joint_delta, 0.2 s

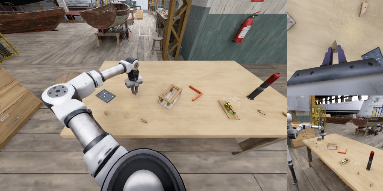R joints -56 101 93 97 80 86 109, 764 65 99, 0 0 -100, -51 86 0, 16. Torso joints 559. Base. Head 0 46. Camera 250 0 592, 69 0 -72, 0 -100 0

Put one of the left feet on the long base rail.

R527518487535484503402492
